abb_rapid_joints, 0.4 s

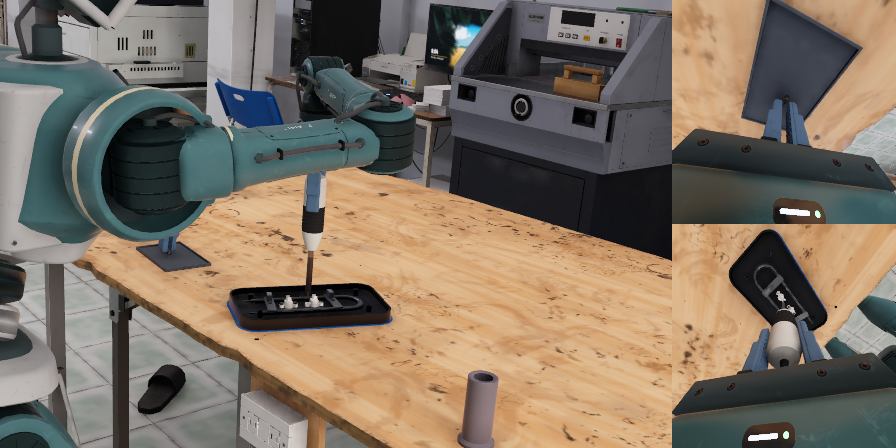R joints 94 17 -85 85 -86 97 -61, 479 -28 199, 0 1 -100, -77 -64 0, 37. L joints 40 56 -46 103 57 -101 126, 431 356 24, -1 18 -98, -100 -2 0, 8. Torso joints 330. Base. Camera -485 -1133 592, 65 71 -28, 75 -66 6
T_ROB_R: MoveAbsJ [94.4,16.7,-84.6,84.9,-86.4,97.0,-61.2], vmax, fine, tool0;
T_ROB_R: g_MoveTo 36.9;
T_ROB_L: MoveAbsJ [39.9,56.3,-46.2,103.4,56.9,-100.8,125.8], vmax, fine, tool0;
T_ROB_L: g_MoveTo 8.0;
Set_torso [329.6];
Set_base [0.0,0.0,0.0];

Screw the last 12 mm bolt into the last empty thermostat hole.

T_ROB_R: MoveAbsJ [94.5,16.7,-84.6,85.0,-86.3,97.1,-61.1], vmax, fine, tool0;
T_ROB_R: g_MoveTo 0.1;
T_ROB_L: MoveAbsJ [39.1,56.2,-46.4,103.2,56.3,-99.9,125.9], vmax, fine, tool0;
T_ROB_L: g_MoveTo 9.0;
Set_base [0.0,-0.2,0.0];
